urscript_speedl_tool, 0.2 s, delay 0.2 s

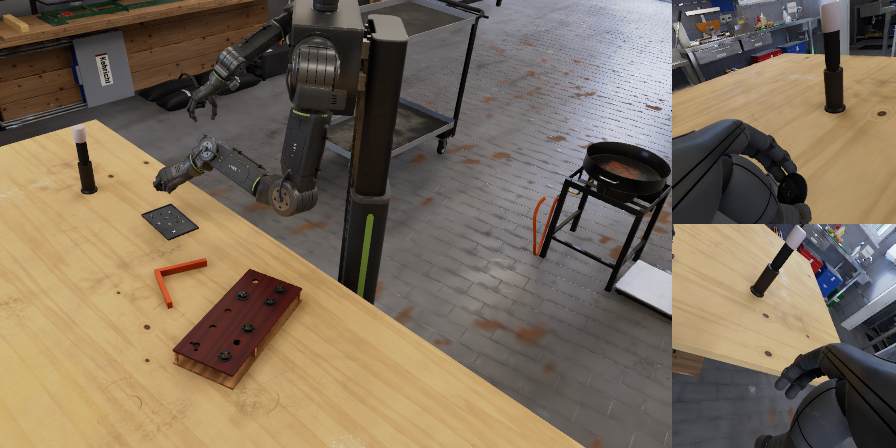R -354 884 1821, 0 100 0, -96 0 -29, 42, tips 12 12 104, 20 67 105, 5 67 105, -8 34 55, -18 33 50. L -404 952 1508, -29 87 40, 88 8 46, 27, tips 13 -18 104, 20 -57 106, 6 -58 105, -8 -34 52, -18 -34 47. Base. Camera 1787, 4 57 82, 100 -8 0

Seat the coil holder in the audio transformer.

speedl(in_tool([-0.005, 0.000, 0.002, 0.00, 0.00, 0.00]), a=5) # right
rq_move(122) # right
set_thumb([0.000, 0.000, 0.000]) # right
set_index([0.000, 0.000, 0.000]) # right
set_middle([0.000, 0.000, 0.000]) # right
set_ring([0.000, 0.000, 0.000]) # right
set_little([0.000, 0.000, 0.000]) # right
speedl(in_tool([0.002, 0.001, 0.001, 0.00, 0.00, 0.00]), a=5) # left
rq_move(215) # left
set_thumb([0.000, 0.000, 0.000]) # left
set_index([0.000, 0.000, 0.000]) # left
set_middle([0.000, 0.000, 0.000]) # left
set_ring([0.000, 0.000, 0.000]) # left
set_little([0.000, 0.000, 0.000]) # left
set_base([-0.011, 0.012, 0.00])
